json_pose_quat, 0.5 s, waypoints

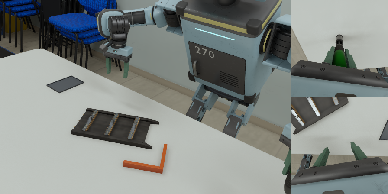R 387 -301 901, 0 0 -100, 27 -96 0, 70. L 572 461 964, 1 0 -100, -33 -94 0, 31. Base. Camera 1240 487 1461, -70 -51 -50, -63 78 8
{"right": {"position": [0.387, -0.301, 0.901], "rotation": [0.001, -0.991, -0.135, 0.002], "gripper": 0.070}, "left": {"position": [0.572, 0.461, 0.964], "rotation": [0.001, 0.986, -0.166, 0.007], "gripper": 0.031}, "base": [0.000, 0.000, 0.000]}

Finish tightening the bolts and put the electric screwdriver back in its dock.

{"right": {"position": [0.387, -0.302, 0.901]}, "left": {"position": [0.572, 0.462, 0.913], "rotation": [0.001, 0.986, -0.167, 0.007], "gripper": 0.000}}
